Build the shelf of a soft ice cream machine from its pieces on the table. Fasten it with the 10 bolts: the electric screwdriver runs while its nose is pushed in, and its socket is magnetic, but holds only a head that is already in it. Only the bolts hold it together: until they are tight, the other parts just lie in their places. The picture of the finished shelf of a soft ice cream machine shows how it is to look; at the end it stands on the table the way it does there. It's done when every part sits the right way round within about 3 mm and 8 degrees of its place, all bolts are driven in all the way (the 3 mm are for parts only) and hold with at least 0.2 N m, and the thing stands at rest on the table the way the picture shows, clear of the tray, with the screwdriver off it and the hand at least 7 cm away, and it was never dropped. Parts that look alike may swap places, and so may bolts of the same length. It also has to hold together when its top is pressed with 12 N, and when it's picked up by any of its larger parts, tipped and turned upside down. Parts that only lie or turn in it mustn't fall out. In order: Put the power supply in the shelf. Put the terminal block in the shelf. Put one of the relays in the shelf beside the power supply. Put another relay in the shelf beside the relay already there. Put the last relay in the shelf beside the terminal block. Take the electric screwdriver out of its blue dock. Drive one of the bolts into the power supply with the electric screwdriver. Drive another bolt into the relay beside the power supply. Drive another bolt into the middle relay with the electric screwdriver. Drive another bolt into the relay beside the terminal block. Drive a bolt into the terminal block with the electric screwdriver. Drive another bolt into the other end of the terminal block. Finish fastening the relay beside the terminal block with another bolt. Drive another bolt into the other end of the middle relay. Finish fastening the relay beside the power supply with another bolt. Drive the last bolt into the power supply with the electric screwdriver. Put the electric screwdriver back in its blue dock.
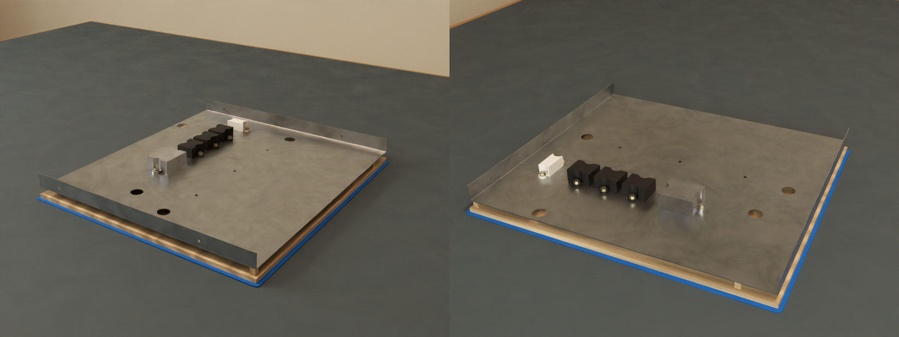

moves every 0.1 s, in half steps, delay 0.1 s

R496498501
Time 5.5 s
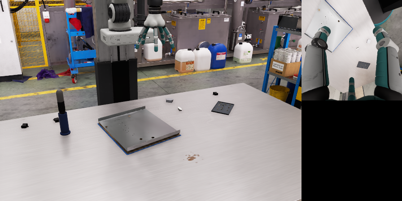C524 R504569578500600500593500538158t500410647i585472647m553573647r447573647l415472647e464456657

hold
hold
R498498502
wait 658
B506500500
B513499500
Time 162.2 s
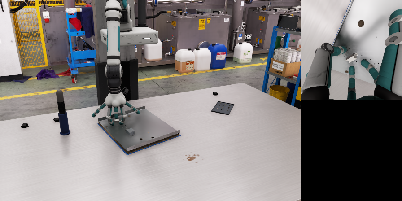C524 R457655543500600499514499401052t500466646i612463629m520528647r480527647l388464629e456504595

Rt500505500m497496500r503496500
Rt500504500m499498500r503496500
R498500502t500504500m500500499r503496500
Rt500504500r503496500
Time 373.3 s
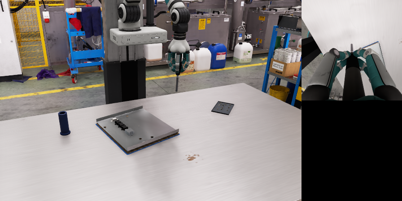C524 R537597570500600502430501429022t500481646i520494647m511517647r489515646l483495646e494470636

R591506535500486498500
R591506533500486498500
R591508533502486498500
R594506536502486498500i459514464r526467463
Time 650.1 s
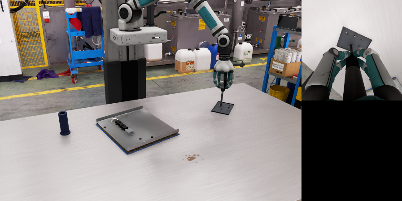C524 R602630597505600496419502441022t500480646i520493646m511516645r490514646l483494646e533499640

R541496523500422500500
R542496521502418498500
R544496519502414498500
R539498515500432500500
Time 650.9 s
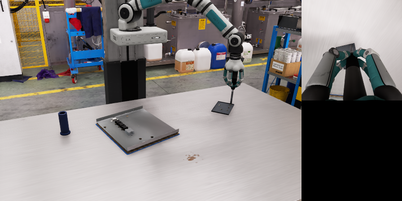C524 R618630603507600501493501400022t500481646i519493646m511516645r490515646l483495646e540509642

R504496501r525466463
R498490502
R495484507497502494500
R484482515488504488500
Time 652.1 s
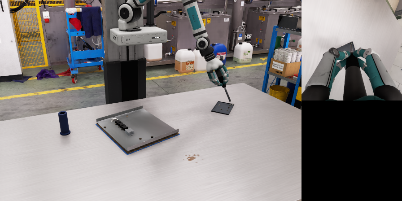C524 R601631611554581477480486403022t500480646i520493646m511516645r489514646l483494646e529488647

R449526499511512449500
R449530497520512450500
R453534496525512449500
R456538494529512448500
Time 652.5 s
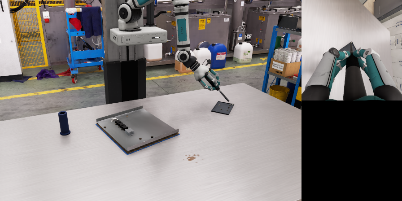C524 R591638610578560479469508405022t500480646i519493646m511516645r489514646l483494646e529500633

R458540493531512448500
R464538492527510455500
R475534494520506466500
R485522497512504478500
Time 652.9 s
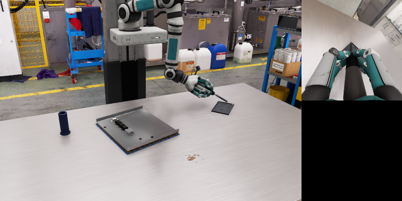C524 R585645609592536483469536412022t500481646i519493646m511516645r489514646l483494646e527521620

R492508499r525467463
hold
hold
hold
hold
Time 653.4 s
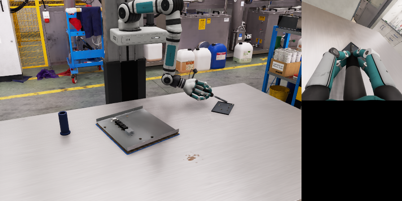C524 R584647609593532483470539413022t500481646i519493646m511516645r490514646l483495646e527525618

hold
hold
hold
hold
hold
hold
hold
hold
hold
hold
hold
hold
Rl539511464
hold
hold
hold
hold
hold
hold
Ri457517458
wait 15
Rm477463462
hold
Rl539512465
hold
hold
hold
Rm478463462
hold
hold
hold
R500498500504502499500
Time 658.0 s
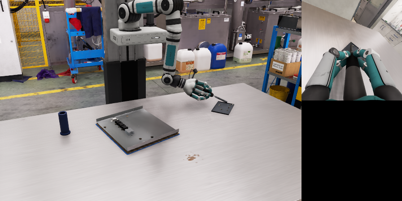C524 R584647609593532483470539413022t500481646i520494646m511516645r489514646l483495646e527525618

R506500499512504498500
R512504500520508497500
R516510501524510496500
R517510503522510496500
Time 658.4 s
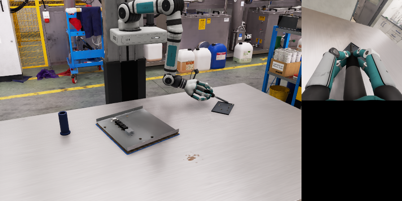C524 R587648609593532482467550420022t500481646i520494646m511516645r489514646l483495646e529526619

R513504504
R511500504
R510500500
R508498499
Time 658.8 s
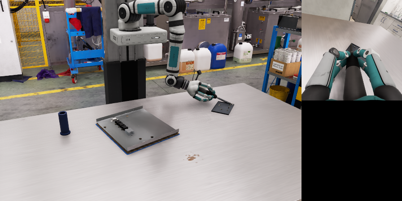C524 R590649609593532481465554424022t500481646i520494646m511516645r490515646l483495646e531527621

R508498499
R506498499494496503500
R504498499479490506500
R504498501467484506500t501531478
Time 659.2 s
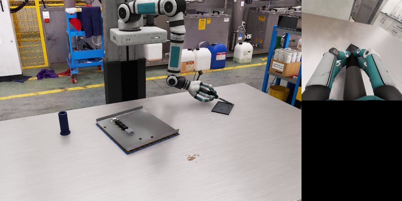C524 R591649608593532481466551421022t500481646i520494646m511516645r490515646l483495646e531527622

R502498502463482507500
R500496500477488506500
R500496500504498501500
R496496501522506496500t501531478i457516457
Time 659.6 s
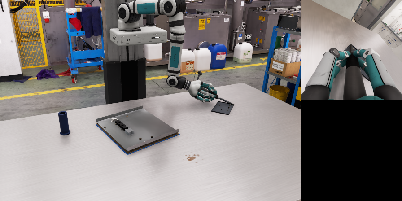C524 R591649608593532482471535411022t500481646i520494646m511516645r490515646l483495645e531527621

R492492499520506497500t501531478
R486486498t501531478
R474482503504500499500t501531478i457517457
R468482506t501531478
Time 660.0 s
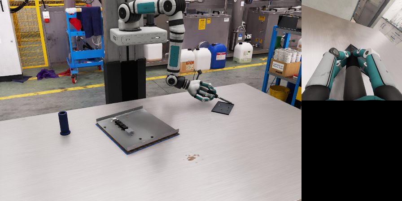C524 R590648608593532482469543415022t500481646i520493646m511516645r490515646l483495646e530526621

R470484505t501531478
R476488502t501531478
hold
Rt501531478
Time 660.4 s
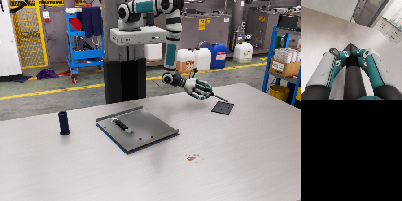C524 R584646608593532483469544416022t500481646i520494646m511516645r490515646l483495646e527523618

Rt501531478
Rt501531478
Rt501531478
Rt501531478
Rt501531478
Rt501531478
Rt501531478l538511466
Rt501531478
Rt501531478
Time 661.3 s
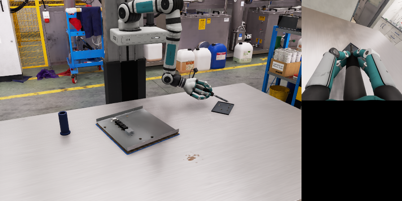C524 R584646609593532483469544416022t500481646i520494646m511516645r490515646l483495646e527524618

Rt501531478
Rt501531478m477463461
Rt501531478
Rt501531478
Rt501531478
Rt501531478
Rt501531478
Rt501531478
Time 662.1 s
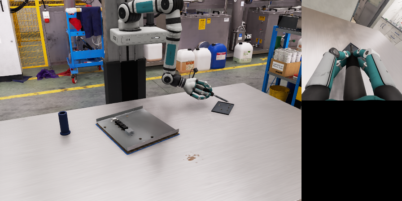C524 R584646609593532483469544416022t500481646i520494646m511516645r490515646l483495646e527524618

Rt501531478
Rt501531478
Rt501531478
Rt501531478
Rt501531478
Rt501531478
Rt501531478
Rt501531478
Rt501531478
Rt501531478
Rt501531478
Rt501531478
Rt501531478
Rt501531478
Rt501531478
Rt501531478
Rt501531478
Rt501531478
Rt501531478i457517456
Rt501531478
Rt501531478
Rt501531478
Rt501531478
Rt501531478
R492490501500502502500t501531478l538512467
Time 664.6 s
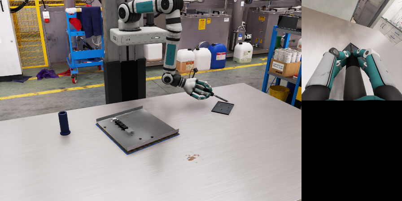C524 R584646609593532483469544416022t500481646i520494646m511516645r489515646l483495646e527524618

R486480500499504504500t501531478
R471462497500506510500t501531478
R450446493500510520500t501531478
R433436488499514527500t501531478
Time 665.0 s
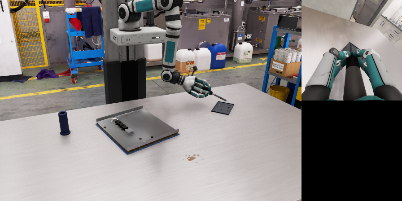C524 R581642608591536480465543416022t500481646i520494646m511516645r489515646l483495646e525518619

R420440486499518531500t501531478
R413446481502520532500t501531478
R412448475502522534500t501530478
R412452471502522532500t501530478
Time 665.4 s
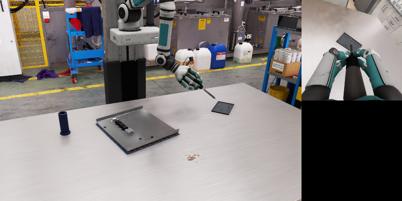C524 R563629604576557469445532423022t500481646i520494646m511516645r489515646l483495646e513489626

R414458471502522532500t501530478m478462461
R413464469503524530500t501531478
R411466467505526530500t501530478
R410470463509528527500t501530478
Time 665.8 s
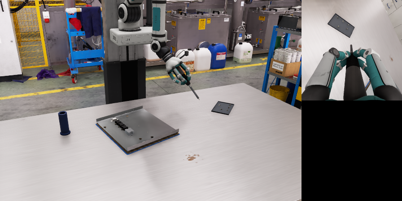C524 R547622598558571460429520432022t500481646i520494646m511516645r489514646l483495646e503477632

R413472458510530525500t501530478
R415474454512532520500t501530478
R414476450513532518500t501530478l537512467
R409480447515530516500t501530478
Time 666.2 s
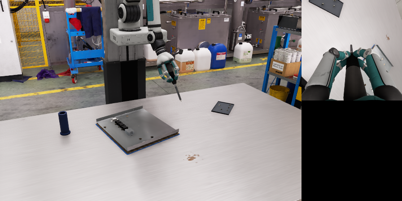C524 R525617589534583456412510453022t500481646i520494646m511516645r489514646l483495646e490466640

R407482447515530514500t501530478
R409486447515528514500t501530478
R411488447514526512500t501530478
R420490451514522510500t501530478
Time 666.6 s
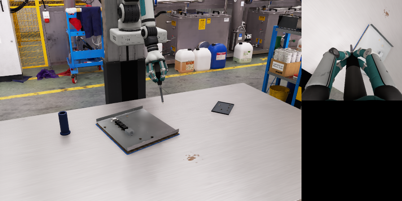C524 R509615579518590460405506470022t500481646i520494646m511516645r489514646l483495646e483464640

R441492464509516506500t501530478
R459494477507512503500t501530478
R467496484504508501500t501530478
R468496481504506501500t501530478
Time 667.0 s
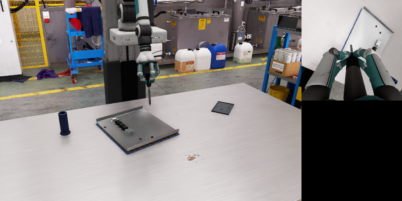C524 R496614571509594466401503484022t500481646i520494646m511516645r489514646l483495645e478465637

R469498483507508503500t501530478
R466498482507510503500t501530478m478462460
R450498472509514503500
R428496460513520504500t501530478
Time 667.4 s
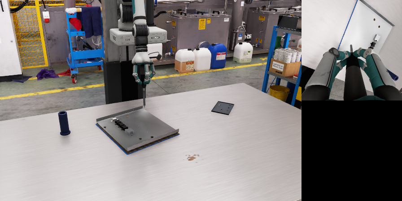C524 R489614567505595470401502490022t500481646i520494646m511516645r489514646l483495645e475466634

R416500452515524503500
R414502448517526503500l537512468
R412506449516526501500t501530478
R412510451514528498500
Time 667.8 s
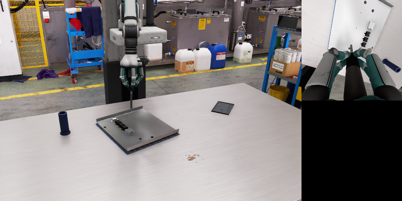C524 R472615557499598481400500508022t500481646i520494646m511516645r489514646l483495646e468471626

R415516456513526496500t501530478
R420522461511524496500t501530478
R440520470508516497500t501530478
R464514482506510497500t501530478
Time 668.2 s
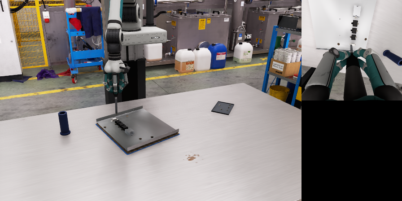C524 R456619549500600491403502525022t500481646i520494646m511516645r489514646l483495645e461478619

R486504492t501530478
R498500498t501530478
Rt501530478
Rt501530478
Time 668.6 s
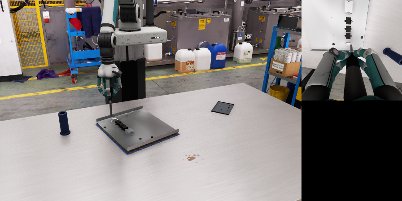C524 R451621546501600493404503529022t500481646i520494646m511516645r489514646l483495645e459481616

Rt501530478
Rt501530478
Rt501530478
Rt501530478
Rt501530478l537511468
Rt501530478
Rt501530479r526468464
Rt501530479
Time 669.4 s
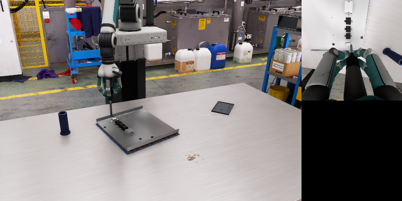C524 R451621546501600493404503529022t500481646i520494646m511516645r489514646l483495645e459481616

Rt501530478
Rt501530479
Rt501530479
Rt501530479
Rt501530479l536512469
Rt501530479
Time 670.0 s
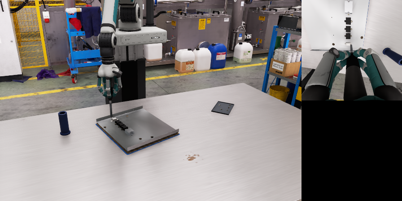C524 R451621546501600493404503529022t500481646i520494646m511516645r490515646l483495645e459481616

Rt501530479
Rt501530479
Rt501530479l536511469
Rt501530479
R498498502t501530479
R500502502t501530479
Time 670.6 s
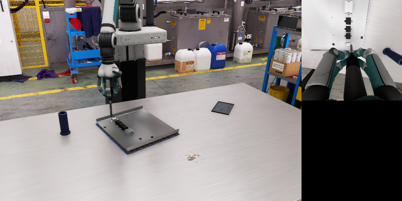C524 R451621546501600493404503529022t500481646i520493646m511516645r490515646l483495645e459481616

R500508502t501530479
R500510502t501530479
R501510504t501530479
R499508504t501530479
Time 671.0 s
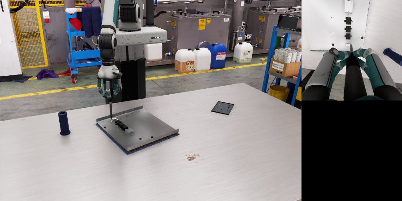C524 R451623546501600493404503529022t500481646i520493646m511516645r490515646l483495645e459483615

R499504504t501530479
R498500502t501530478
Rt501530478
R500498502t501530478
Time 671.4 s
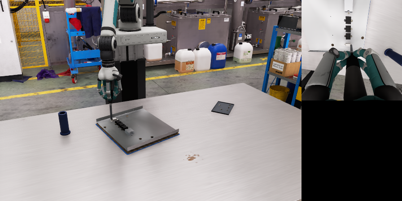C524 R451625546501600493404503529022t500481646i520493646m511516645r490515646l483495645e458483614

Rt501530478
Rt501530478
Rt501530479
Rt501530479
Rt501530479
R500502500t501530479
R500506500t501530479
R500510500t501530479
R500510500t501530478
